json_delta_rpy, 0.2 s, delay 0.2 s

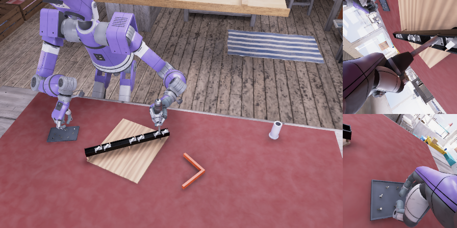R 471 -28 41, -2 1 -100, 96 -27 -2, 3, tips 17 34 106, 18 60 108, 6 43 74, -10 40 66. L 486 472 169, 93 29 -20, -26 95 16, 0, tips 36 -66 101, 20 -35 72, 5 -35 70, -9 -30 67. Base. Camera 1317 710 1082, -70 -15 -70, -21 98 -1

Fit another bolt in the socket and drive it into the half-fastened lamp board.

{"right": {"position": {"x": 0.3, "y": -12.5, "z": 0.2}, "rotation": {"roll": 0.0, "pitch": 0.0, "yaw": -0.6}, "grip": 0.04}}
